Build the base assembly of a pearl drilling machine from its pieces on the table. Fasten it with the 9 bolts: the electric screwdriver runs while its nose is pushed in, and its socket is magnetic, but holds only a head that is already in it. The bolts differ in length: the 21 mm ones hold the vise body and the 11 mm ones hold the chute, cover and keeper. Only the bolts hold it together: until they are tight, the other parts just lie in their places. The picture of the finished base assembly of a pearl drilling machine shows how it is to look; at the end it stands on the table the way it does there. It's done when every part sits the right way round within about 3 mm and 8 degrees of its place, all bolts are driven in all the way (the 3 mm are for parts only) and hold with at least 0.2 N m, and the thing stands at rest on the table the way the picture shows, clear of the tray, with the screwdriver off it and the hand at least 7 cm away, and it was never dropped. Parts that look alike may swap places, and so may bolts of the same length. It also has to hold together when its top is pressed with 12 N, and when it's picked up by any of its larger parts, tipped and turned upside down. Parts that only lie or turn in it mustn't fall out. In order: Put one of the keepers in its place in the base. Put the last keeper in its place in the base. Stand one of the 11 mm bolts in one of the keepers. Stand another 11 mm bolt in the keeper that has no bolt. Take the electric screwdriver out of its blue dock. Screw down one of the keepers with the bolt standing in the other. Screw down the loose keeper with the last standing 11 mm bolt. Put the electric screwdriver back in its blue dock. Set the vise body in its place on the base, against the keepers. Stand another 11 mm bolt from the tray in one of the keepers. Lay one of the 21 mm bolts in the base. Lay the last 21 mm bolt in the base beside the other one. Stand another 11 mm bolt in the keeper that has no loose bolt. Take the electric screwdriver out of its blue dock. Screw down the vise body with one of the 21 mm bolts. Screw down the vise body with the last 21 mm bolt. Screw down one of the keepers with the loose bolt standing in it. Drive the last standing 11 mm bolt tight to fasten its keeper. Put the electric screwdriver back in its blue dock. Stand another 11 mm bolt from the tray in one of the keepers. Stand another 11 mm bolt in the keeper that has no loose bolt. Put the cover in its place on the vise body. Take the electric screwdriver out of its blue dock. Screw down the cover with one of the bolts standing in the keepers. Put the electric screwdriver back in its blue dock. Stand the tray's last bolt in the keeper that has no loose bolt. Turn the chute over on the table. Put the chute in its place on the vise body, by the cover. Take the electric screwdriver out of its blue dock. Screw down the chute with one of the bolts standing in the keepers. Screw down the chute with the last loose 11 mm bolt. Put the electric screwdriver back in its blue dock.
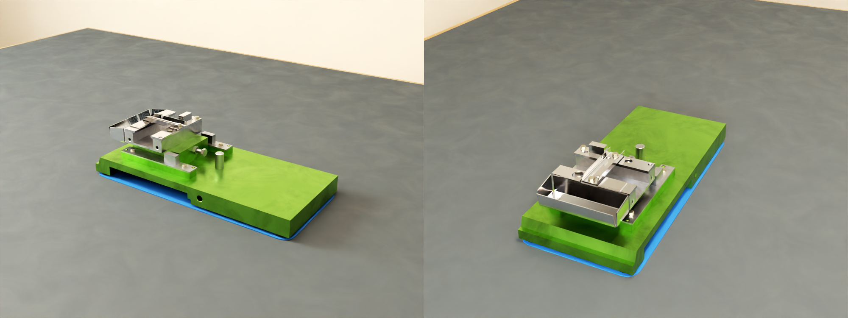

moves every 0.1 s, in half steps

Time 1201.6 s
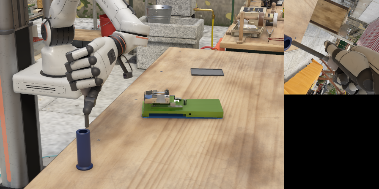C519 R445600544406526480522504403000t593635613i531551594m508550580r484549576l460557588e449540674

R486506507
R491512505
R496520505
R498532506
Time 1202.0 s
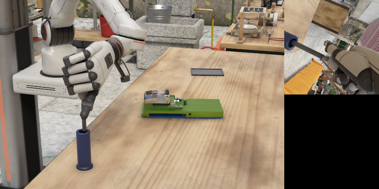C519 R444604545406527480522504403000t593635613i531551594m508550580r484549576l460557588e448540674

R498546504
R497556503
R498560504
R500556504
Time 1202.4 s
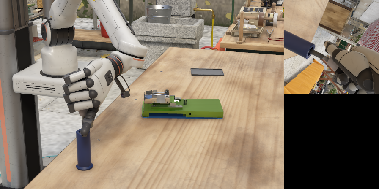C519 R444617545406526480522504402000t593635613i531551594m508550580r484549576l460557588e450544670

R501546503
R499534502
R499522502
R498512504
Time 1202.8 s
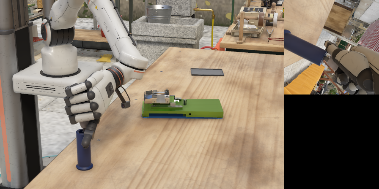C519 R444624545406526480522503402000t593636612i531551594m508550580r484549576l460557588e452547668

R497506503
R497502503
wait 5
R496500505
R495504507
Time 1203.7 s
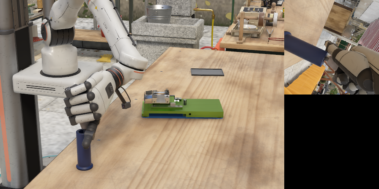C519 R444625545406528480522503402000t592636612i531551593m508550580r484549576l460557588e452547668

R495508507
R499496502501500498500
hold
hold
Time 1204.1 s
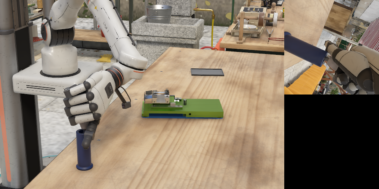C519 R444625545406529481521503402000t592636612i531551593m508550580r484549576l460557588e452547668

hold
hold
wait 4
R498498504499500502500i500501498m500501499r500501499l500500499
Ri500507518m500503523r500503520l500504512
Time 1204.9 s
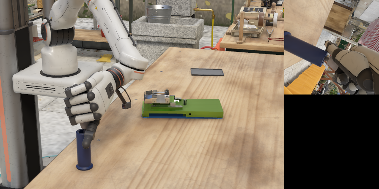C519 R444625545406527481521503402000t592636612i531551594m508550581r484549577l460557588e452548668

Ri500533545m499525557r500522554l498522533
Ri502557550m499561568r498557567l495538538
R497496501i502549531m498558548r498553545
Ri501526510m499536519r498539518
